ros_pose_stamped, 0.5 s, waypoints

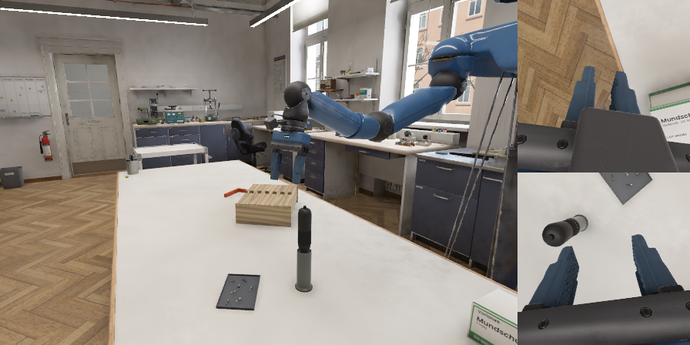R 778 -152 297, 23 11 -97, 51 -86 3, 58. L 650 432 236, 31 12 -94, -51 -82 -27, 21. Base. Camera 1163 554 501, -39 -89 -23, -92 40 -2
right_pose: {position: {x: 0.7781, y: -0.1522, z: 0.2974}, orientation: {x: -0.956, y: -0.264, z: -0.126, w: 0.021}}
right_gripper: {position: 0.0580}
left_pose: {position: {x: 0.6504, y: 0.4323, z: 0.2365}, orientation: {x: -0.944, y: 0.283, z: -0.135, w: 0.102}}
left_gripper: {position: 0.0207}
base: {forward: 0.0000, left: 0.0000, turn_left: 0.000}

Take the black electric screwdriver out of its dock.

right_pose: {position: {x: 0.7777, y: -0.1536, z: 0.2975}, orientation: {x: -0.956, y: -0.264, z: -0.126, w: 0.022}}
left_pose: {position: {x: 0.6501, y: 0.4309, z: 0.2374}, orientation: {x: -0.944, y: 0.283, z: -0.135, w: 0.103}}
base: {forward: -0.0010, left: 0.0572, turn_left: 0.001}
